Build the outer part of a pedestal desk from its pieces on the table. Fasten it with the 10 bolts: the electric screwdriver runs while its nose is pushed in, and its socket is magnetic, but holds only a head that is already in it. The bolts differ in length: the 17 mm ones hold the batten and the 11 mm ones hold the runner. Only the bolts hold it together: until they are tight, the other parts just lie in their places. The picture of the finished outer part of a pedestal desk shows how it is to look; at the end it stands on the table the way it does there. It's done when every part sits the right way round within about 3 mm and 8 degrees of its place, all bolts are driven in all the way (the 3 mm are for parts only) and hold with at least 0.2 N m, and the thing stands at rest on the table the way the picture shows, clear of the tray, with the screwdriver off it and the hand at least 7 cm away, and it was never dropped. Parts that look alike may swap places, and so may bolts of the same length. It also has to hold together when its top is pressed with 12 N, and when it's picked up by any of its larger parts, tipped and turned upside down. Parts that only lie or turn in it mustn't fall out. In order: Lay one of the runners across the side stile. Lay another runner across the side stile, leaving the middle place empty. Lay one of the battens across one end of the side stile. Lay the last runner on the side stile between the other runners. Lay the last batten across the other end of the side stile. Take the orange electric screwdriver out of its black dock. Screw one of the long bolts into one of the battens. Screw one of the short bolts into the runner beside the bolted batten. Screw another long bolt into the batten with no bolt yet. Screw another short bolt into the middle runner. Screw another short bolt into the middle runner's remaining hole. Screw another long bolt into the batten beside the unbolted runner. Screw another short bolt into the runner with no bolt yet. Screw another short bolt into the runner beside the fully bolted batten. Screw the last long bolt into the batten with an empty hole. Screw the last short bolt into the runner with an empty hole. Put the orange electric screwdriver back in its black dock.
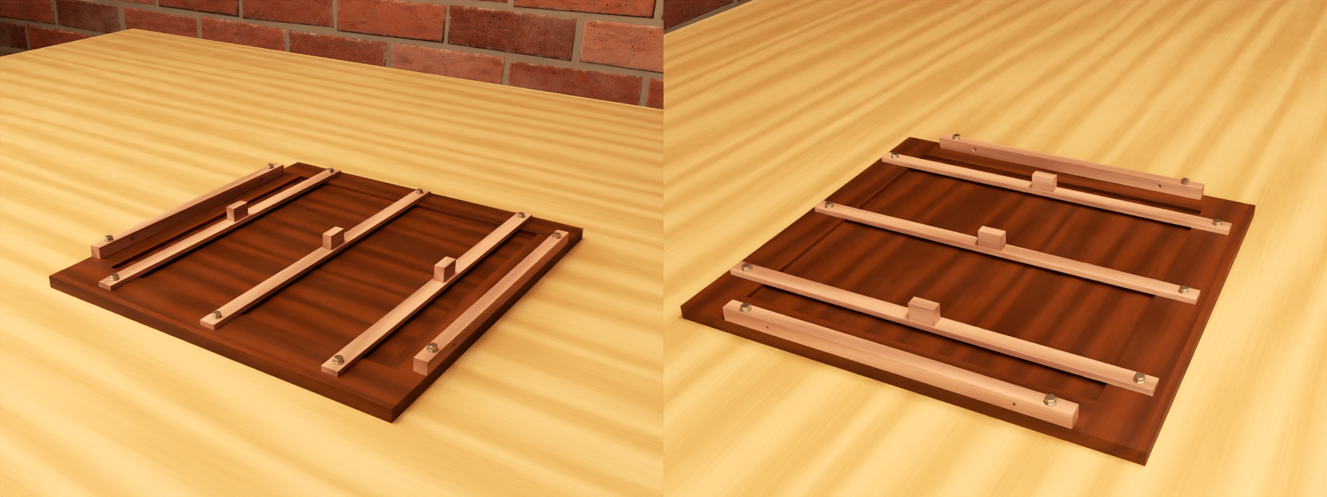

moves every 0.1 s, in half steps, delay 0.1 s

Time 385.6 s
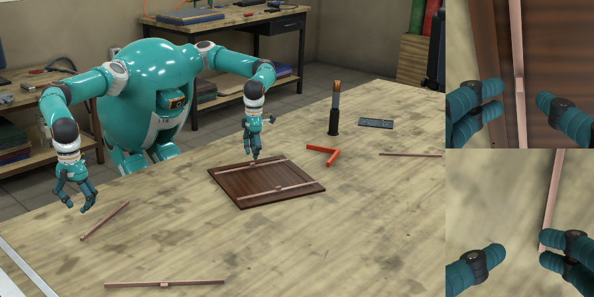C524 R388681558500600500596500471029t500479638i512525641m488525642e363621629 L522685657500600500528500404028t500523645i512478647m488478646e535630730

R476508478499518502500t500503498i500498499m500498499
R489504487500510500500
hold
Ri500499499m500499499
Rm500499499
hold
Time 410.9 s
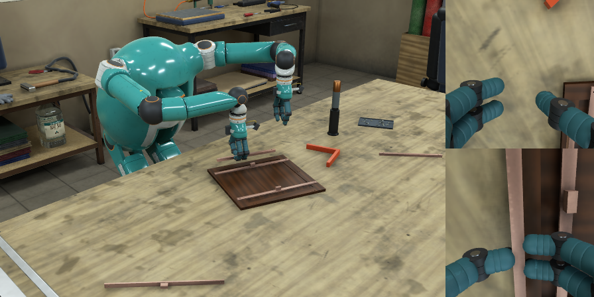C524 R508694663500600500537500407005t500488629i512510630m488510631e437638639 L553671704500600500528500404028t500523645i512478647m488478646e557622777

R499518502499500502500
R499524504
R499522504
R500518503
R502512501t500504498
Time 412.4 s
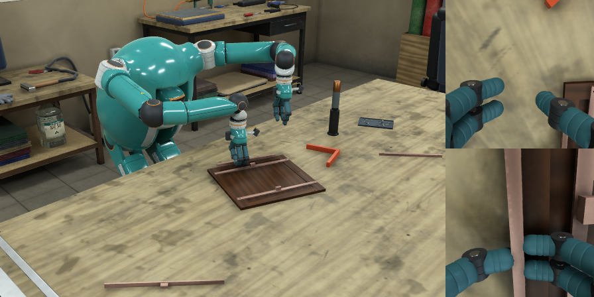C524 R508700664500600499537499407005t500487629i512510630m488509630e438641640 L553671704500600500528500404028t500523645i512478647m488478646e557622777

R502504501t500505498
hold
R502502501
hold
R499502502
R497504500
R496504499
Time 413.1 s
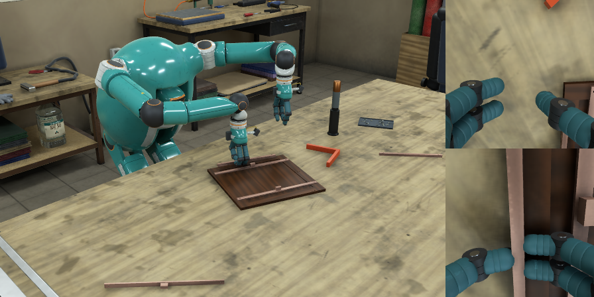C524 R508700665499600499538500407005t500487629i512510630m488509630e438641640 L553671704500600500528500404028t500523645i512478647m488478646e557622777

Rt500505497
R497504498
R498504496
R500504497m500497499
R500504500
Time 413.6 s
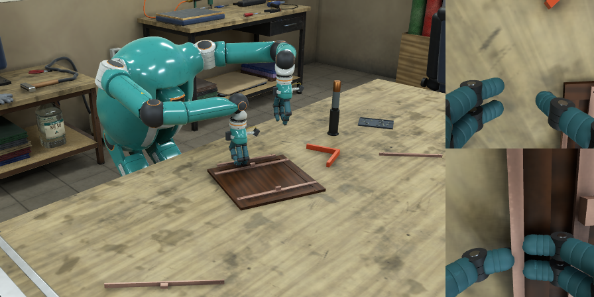C524 R508700665500600499538500407005t500487629i512510630m488509630e438641640 L553671704500600500528500404028t500523645i512478647m488478646e557622777

hold
hold
R498504499
hold
hold
hold
Re500490497
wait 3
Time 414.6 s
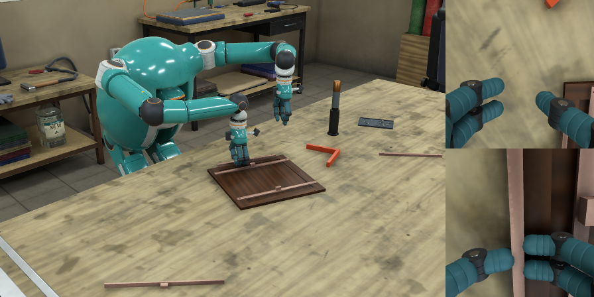C524 R508700665500600499537499407005t500487629i512510630m488509630e438639640 L553671704500600500528500404028t500523645i512478647m488478646e557623777

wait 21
Rm500497500
hold
hold
hold
hold
hold
hold
hold
hold
hold
hold
R498500499
R498496499
R498486499m500497499
R498476499i500496498m500496497
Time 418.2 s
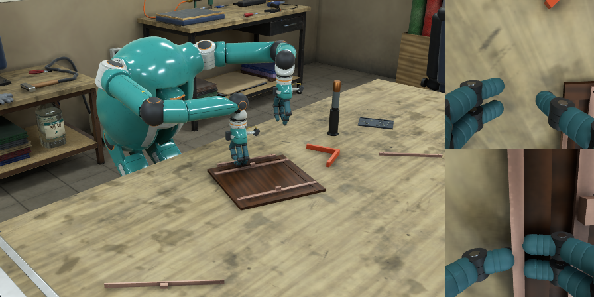C524 R508699665499600499538500407004t500488629i512510630m488509631e438639640 L553671704500600500528500404028t500523645i512478647m488478646e557622777

R498476499t500505498m500495497
R500484500
R500492500m500496498
Ri500496498
Rt500505497
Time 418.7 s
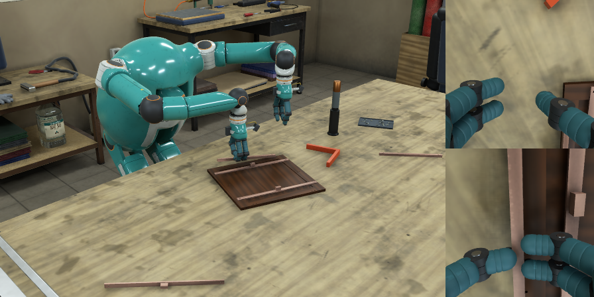C524 R508695664499600499537500407003t500489629i512509630m488508630e438637640 L553671704500600500528500404028t500523645i512478647m488478646e557622777

hold
hold
R500500500
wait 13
Rm500496499
hold
hold
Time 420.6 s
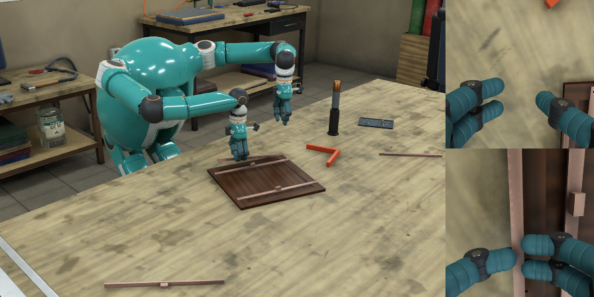C524 R508695664499600499537500407003t500489629i512509630m488508631e438637640 L553671704500600500528500404028t500523645i512478647m488478646e557622777

Rt500505496
hold
hold
Rm500496498
hold
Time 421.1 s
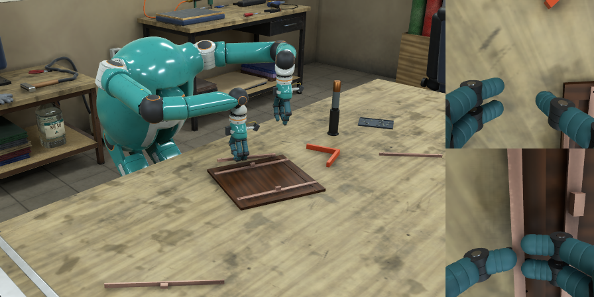C524 R508695664499600499537500407003t500489629i512509630m488508631e438637640 L553671704500600500528500404028t500523645i512478647m488478646e557622777

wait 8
Ri500496499
hold
hold
Rt500505497i500496498
hold
hold
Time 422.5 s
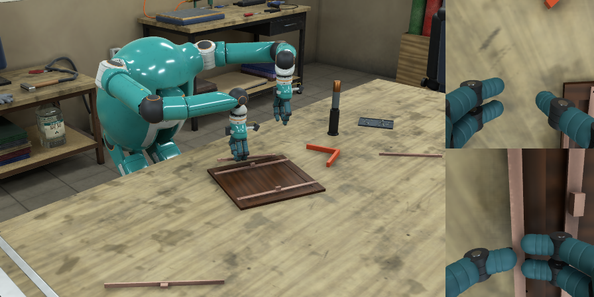C524 R508695664499600499537500407003t500489629i512509631m488508631e438637640 L553671704500600500528500404028t500523645i512478647m488478646e557622777

hold
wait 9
Rm500496497
hold
hold
hold
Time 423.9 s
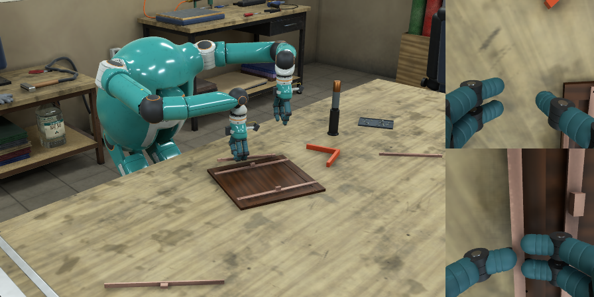C524 R508695664499600499537500407003t500489629i512509631m488508631e438637640 L553671704500600500528500404028t500523645i512478647m488478646e557622777

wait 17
R501502498501498498500
R501504496502496497500
R501508496501496496500m500496498
R501512496501496496500
R501512496502496497500
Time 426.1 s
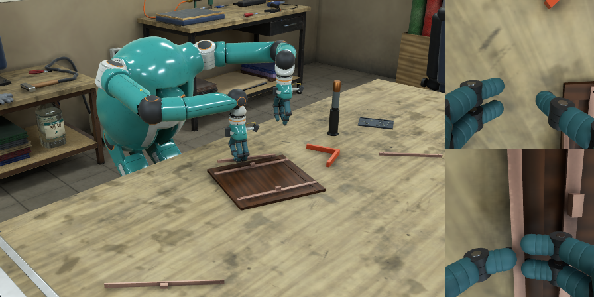C524 R508696664501600500539500408003t500489629i512509631m488508631e437638639 L553671704500600500528500404028t500523645i512478647m488478646e557622777

R500510497
R501508498
R500508500
hold
R500502500
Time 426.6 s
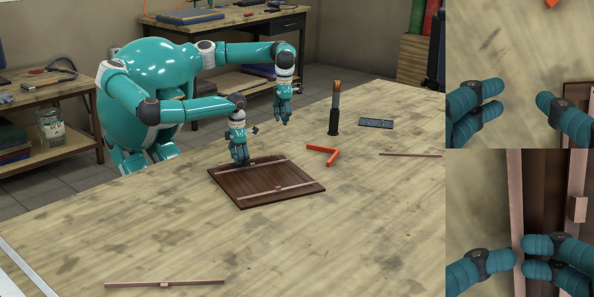C524 R508698663503600501541500409003t500489629i512509631m488508631e436639638 L553671704500600500528500404028t500523645i512478647m488478646e557622777

hold
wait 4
R500502500
R503504500
hold
R503506500
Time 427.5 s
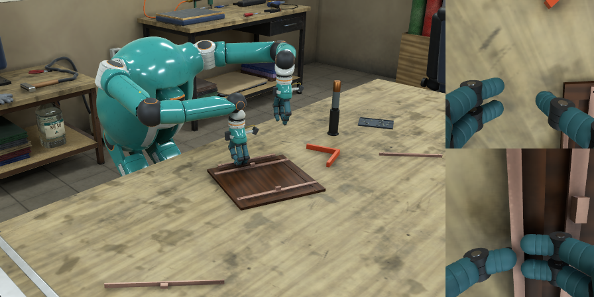C524 R508698663503600501541500409003t500489629i512509631m488508631e436639639 L553671704500600500528500404028t500523645i512478647m488478646e557622777

R504504501
hold
R500502503
R496504502i500496498m500496498
R494502501500500500500
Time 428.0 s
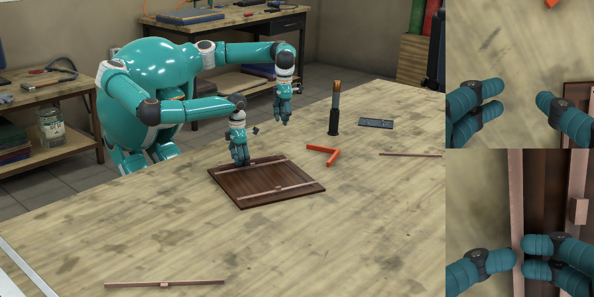C524 R509699663503600501541500409003t500489629i512509631m488508631e436639639 L553671704500600500528500404028t500523645i512478647m488478646e557622777

R496502499
R497504498
R500504497
R500504500t500505498
hold
R500504500
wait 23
Rt500505497
hold
hold
hold
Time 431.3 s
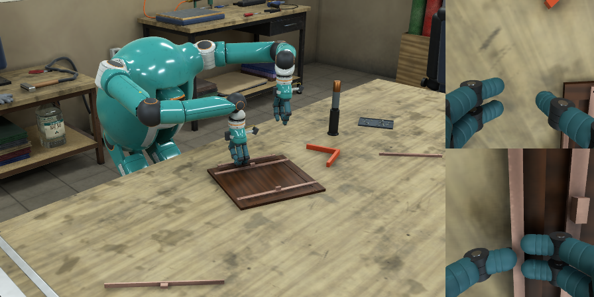C524 R508699663503600501541500409003t500489629i512509631m488508631e436639638 L553671704500600500528500404028t500523645i512478647m488478646e557622777

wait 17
Ri500496498
Rt500502499i500498499m500498499
Rt500499500i500501500m500501500
Rt500498500i500502500m500502500
Rt500497500i500504500m500504500
Rt500495500i500505500m500505500
Ri500505500m500506500
hold
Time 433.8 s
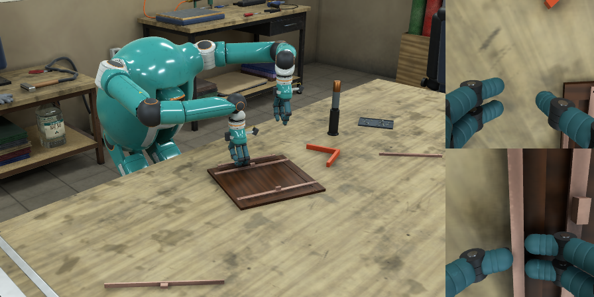C524 R508699663503600501541500409011t500485629i512513631m488512631e436640639 L553671704500600500528500404028t500523645i512478647m488478646e557622777

hold
hold
hold
R500496500t500500501
R502490501t500499501i500501500m500501500
R502476501i500502500
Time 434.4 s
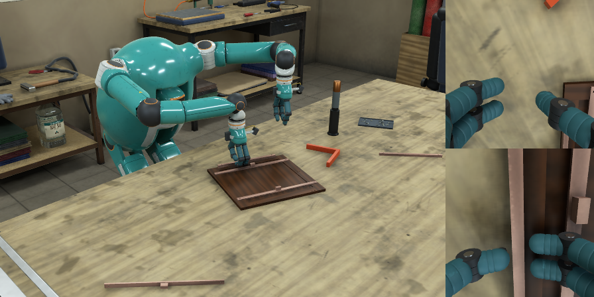C524 R508698663503600501541500409016t500483629i512516631m488516631e436639639 L553671704500600500528500404028t500523645i512478647m488478646e557622777

R501460498499500502500t500499500
R501452498498500503500t500497500i500503500m500503500
R500452500499500504500t500499500i500501500m500501500
R500460503499500504500t500498500i500502500m500502500
R502472501
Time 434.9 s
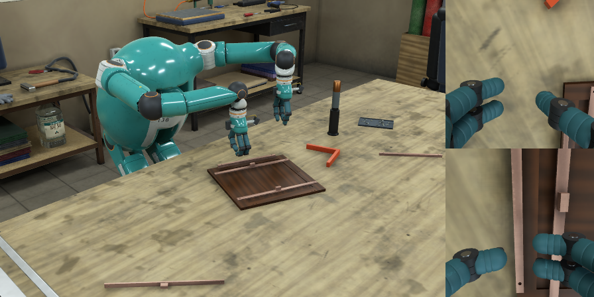C524 R509687663501600500541500409020t500481630i512518631m488518631e437634639 L553671704500600500528500404028t500523645i512478647m488478646e557622777

R500486500
Rt500499500
hold
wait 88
B501498501
B502495504
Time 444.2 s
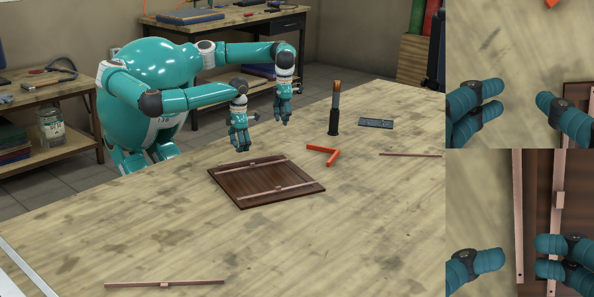C524 R509685663500600500541500409022t500480630i512519631m488519631e438632639 L553671704500600500528500404028t500523645i512478647m488478646e557622777

B503491507
B505487509
B507484511
B508481514
B509478516
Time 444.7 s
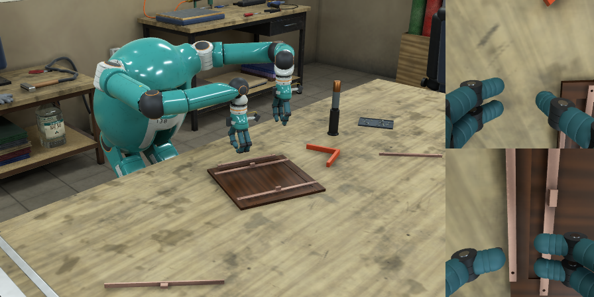C524 R509685661500600500543500410022t500480630i512519631m488519631e439632634 L552671702500600500530500405028t500523645i512478647m488478646e554622776

B510475518
B511472520
B512470522
B513468523
B514466524
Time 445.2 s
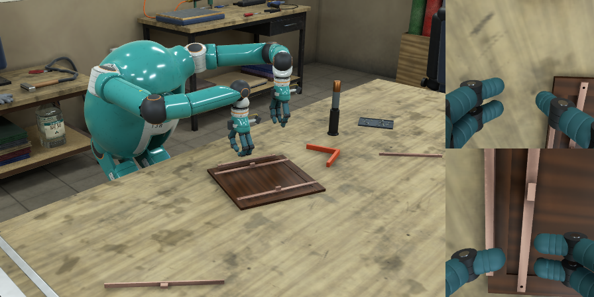C524 R510685653500600500550500413022t500480630i512519631m488519631e442632622 L550671698500600500537500407028t500523645i512478647m488478646e546622772

B515465526
B515464527
B516462528
B516462528
B516462528
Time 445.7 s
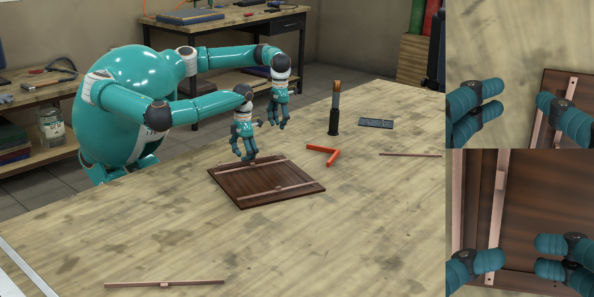C524 R512685644500600500558500419022t500480630i512519631m488519631e448632606 L547671692500600500546500411028t500523645i512478647m488478646e537622765

B515462527
R502500501 B515463527
B515464526
B515465525
B514466525
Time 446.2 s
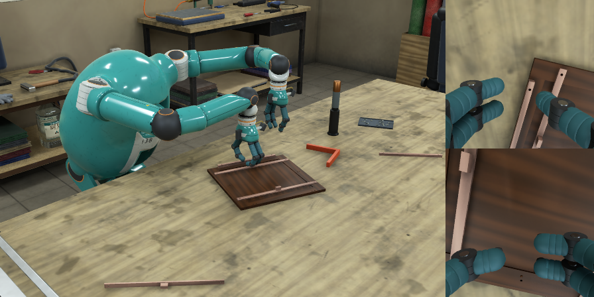C524 R515685633500600500566500425022t500480630i512519631m488519631e456632589 L545671685500600500555500417028t500523645i512478647m488478646e527622756

B513468524
B512470522
B511473519
B510476518
B509478516
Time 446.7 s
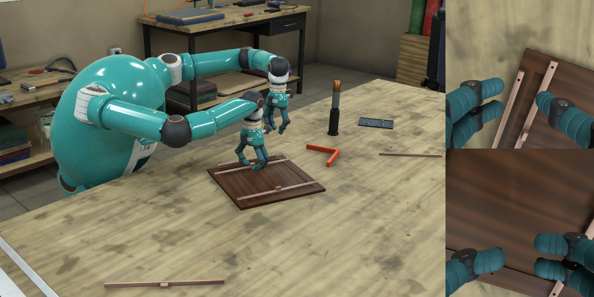C524 R519685625500600500573500431022t500480630i512519631m488519631e463632576 L544671679500600500562500422028t500523645i512478647m488478646e520622749

B507481514
B506485511
B505488508
B503492506
B502495504
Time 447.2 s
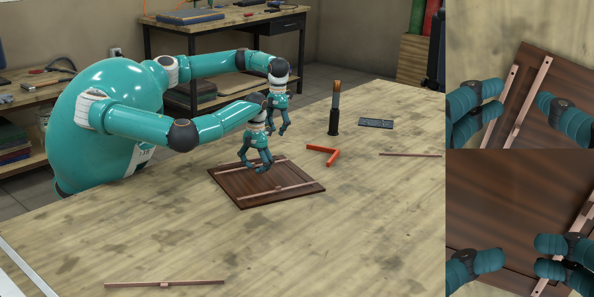C524 R521685621500600500576500435022t500480630i512519631m488519631e468632569 L544671676500600500566500425028t500523645i512478647m488478646e516622744

hold
hold
hold
hold
hold
